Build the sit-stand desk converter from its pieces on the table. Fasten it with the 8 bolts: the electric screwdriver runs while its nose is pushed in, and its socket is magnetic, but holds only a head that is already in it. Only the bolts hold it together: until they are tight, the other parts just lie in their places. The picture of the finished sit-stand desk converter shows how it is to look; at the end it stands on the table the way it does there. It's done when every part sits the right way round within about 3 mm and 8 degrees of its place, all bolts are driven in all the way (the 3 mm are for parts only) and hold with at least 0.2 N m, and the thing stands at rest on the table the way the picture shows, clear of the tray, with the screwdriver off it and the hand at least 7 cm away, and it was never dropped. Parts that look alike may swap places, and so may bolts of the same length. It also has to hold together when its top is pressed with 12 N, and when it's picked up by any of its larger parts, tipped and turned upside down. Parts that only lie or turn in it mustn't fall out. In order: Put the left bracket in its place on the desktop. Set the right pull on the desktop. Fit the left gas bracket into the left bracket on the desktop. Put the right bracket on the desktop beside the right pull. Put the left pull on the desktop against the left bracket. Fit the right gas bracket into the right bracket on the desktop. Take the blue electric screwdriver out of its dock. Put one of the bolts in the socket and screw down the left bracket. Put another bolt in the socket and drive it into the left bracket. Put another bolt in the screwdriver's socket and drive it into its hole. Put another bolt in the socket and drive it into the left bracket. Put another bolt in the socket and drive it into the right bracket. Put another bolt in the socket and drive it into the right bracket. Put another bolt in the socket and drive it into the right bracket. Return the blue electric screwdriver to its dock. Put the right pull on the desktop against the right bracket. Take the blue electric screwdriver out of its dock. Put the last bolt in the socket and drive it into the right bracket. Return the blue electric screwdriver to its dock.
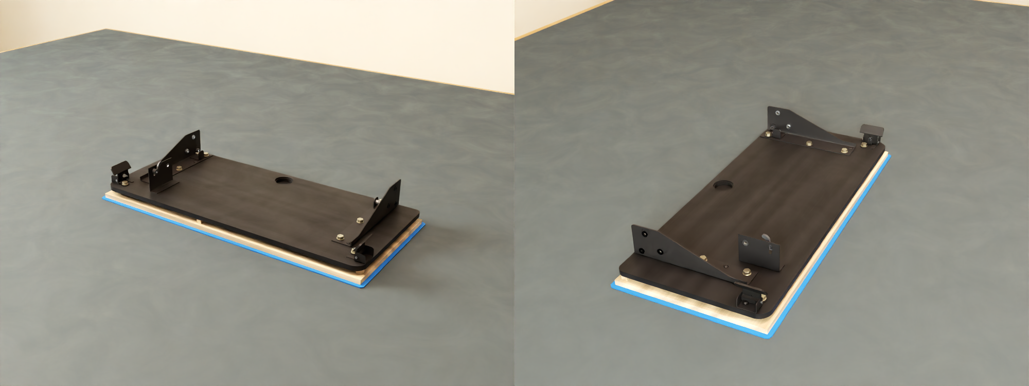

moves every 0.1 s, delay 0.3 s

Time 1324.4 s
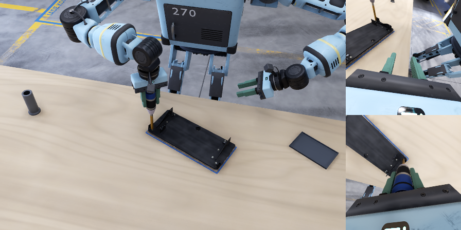C546 R481698459500600499406500465036e419646505 L564708489414548520523500597040e666642513

R500481501
R500478501
R500482501
R500488500
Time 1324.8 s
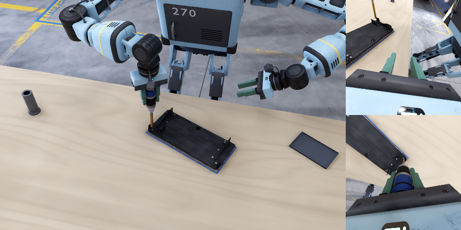C546 R481693459500600499406500465036e419644505 L564708489414548520523500597040e666642513

hold
hold
hold
hold
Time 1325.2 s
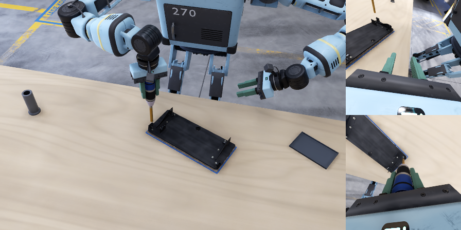C546 R481687459500600499406500465036e419641504 L564708489414548520523500597040e666642513

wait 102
Re499494500
Re498485500
Re498479499
Re498479499
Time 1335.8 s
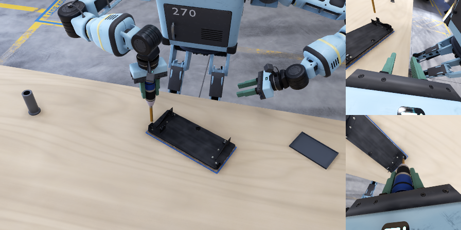C546 R481688460500600499406500465036e419641504 L564708489414548520523500597040e666642513

Re499485500
hold
hold
hold
